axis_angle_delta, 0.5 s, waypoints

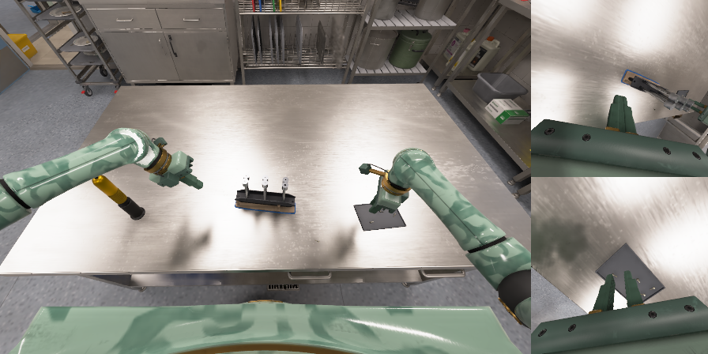R 422 -345 834, 0 0 -100, 92 -40 0, 18. L 460 203 902, 5 -50 -86, 9 -86 50, 0. Base. Head 0 55. Camera 117 0 1431, 57 0 -82, 0 -100 0

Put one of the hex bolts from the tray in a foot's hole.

right position: 1.6 -4.5 -3.5; rotation: -0.01 0.00 1.00 17.9; gripper: 1.5
left position: 0.0 0.0 0.0; gripper: 0.0
base: 0.0 0.0 0.0
